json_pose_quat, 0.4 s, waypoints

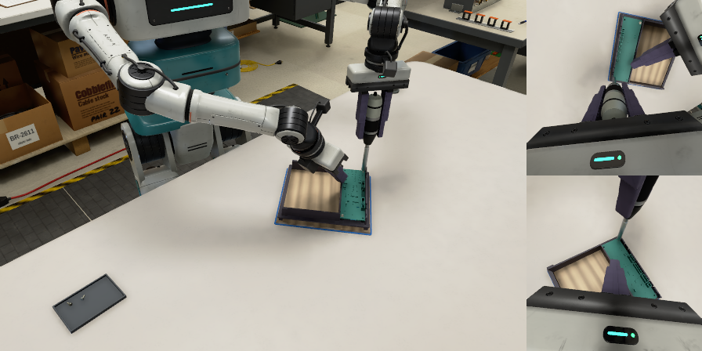R 467 226 54, -11 61 -78, 96 26 7, 0. L 451 309 148, 1 -1 -100, -32 -95 0, 37. Base. Camera 1157 -319 718, -71 35 -61, 45 89 -1
{"right": {"position": [0.467, 0.226, 0.054], "rotation": [0.241, -0.568, -0.755, -0.224], "gripper": 0.000}, "left": {"position": [0.451, 0.309, 0.148], "rotation": [0.002, 0.987, -0.160, 0.006], "gripper": 0.037}, "base": [0.000, 0.000, 0.000]}

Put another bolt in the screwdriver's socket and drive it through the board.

{"right": {"position": [0.466, 0.225, 0.048], "rotation": [0.240, -0.568, -0.756, -0.220]}, "left": {"position": [0.451, 0.308, 0.147], "rotation": [0.003, 0.987, -0.160, 0.006], "gripper": 0.020}}
